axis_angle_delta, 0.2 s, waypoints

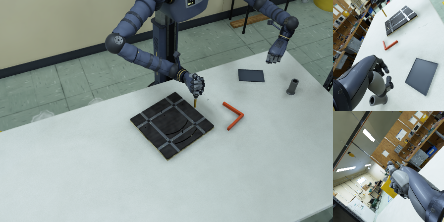R 564 -299 319, 78 60 14, 57 -79 20, 0, tips 54 100 78, 22 35 62, 6 31 59, -11 27 54, -27 39 71. L 555 186 157, 0 0 -100, -22 97 0, 1, tips 18 -35 106, 18 -59 108, 6 -44 74, -10 -40 66, -21 -39 59. Base. Camera 1246 -1119 1369, -49 41 -77, 64 77 0

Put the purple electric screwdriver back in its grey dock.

right position: 0.4 0.8 0.1; rotation: -0.34 0.29 0.89 1.1; thumb: 0.0 0.0 0.0; index: 0.0 0.1 -0.1; middle: 0.0 0.2 -0.1; ring: 0.1 0.1 -0.2; little: 0.0 0.1 -0.3
left position: -0.3 0.7 0.0; rotation: 0.02 0.02 1.00 0.5; gripper: 0.1; thumb: 0.0 0.0 0.0; index: 0.0 0.0 0.0; middle: 0.0 0.0 0.0; ring: 0.0 0.0 -0.1; little: 0.0 0.0 0.0
base: 0.0 0.0 1.1
